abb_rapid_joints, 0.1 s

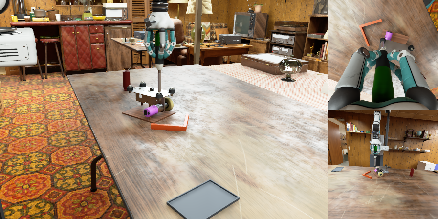R joints -2 27 105 1 48 -78, 581 19 264, -1 1 -100, 18 98 1, 25, tips 0 -22 147, 20 1 145, 5 19 145, -17 11 146, -18 -12 146. Torso joints 755. Base. Camera 171 -961 437, 38 86 -35, 92 -40 0
MoveAbsJ [-1.7,27.2,104.9,0.8,48.3,-78.4], vmax, fine, tool0;
g_MoveTo 24.8;
Set_thumb [0.0,-21.5,146.8];
Set_index [19.8,0.7,145.5];
Set_middle [4.9,18.6,145.2];
Set_ring [-17.3,10.9,146.1];
Set_little [-17.7,-12.4,146.1];
Set_torso [755.1];
Set_base [0.0,0.0,0.0];

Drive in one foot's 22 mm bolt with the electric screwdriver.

MoveAbsJ [-1.7,27.4,105.0,0.6,48.1,-78.3], vmax, fine, tool0;
g_MoveTo 9.7;
Set_thumb [1.0,-3.4,136.8];
Set_index [-0.4,2.7,134.4];
Set_middle [-4.4,-0.3,133.0];
Set_ring [0.3,-7.4,131.1];
Set_little [8.3,-6.4,129.1];
